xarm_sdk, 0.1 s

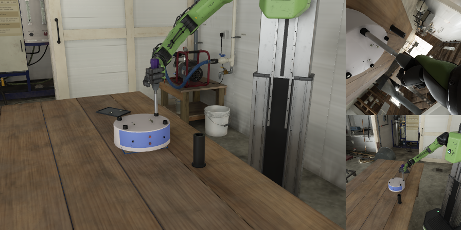R 480 -415 248, 93 -35 -13, 33 93 -17, 0, tips 35 65 102, 20 38 68, 5 37 67, -9 33 64. Base. Camera 1530 242 508, -85 -43 -31, -45 89 -1
arm.set_servo_cartesian([480.0, -415.3, 247.9, -127.1, 77.9, -147.0])
arm.set_gripper_position(0)
arm.move_thumb(35.1, 65.2, 101.8)
arm.move_index(20.0, 38.2, 67.6)
arm.move_middle(5.0, 37.4, 67.3)
arm.move_ring(-9.3, 33.0, 63.7)
base.move(0.0, 0.0, 0.0)

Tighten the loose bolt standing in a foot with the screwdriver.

arm.set_servo_cartesian([479.6, -414.7, 247.7, -127.4, 77.7, -147.6])
arm.move_thumb(33.7, 67.7, 100.5)
arm.move_index(20.9, 44.2, 55.7)
arm.move_middle(5.3, 45.4, 56.3)
arm.move_ring(-11.0, 43.0, 49.8)
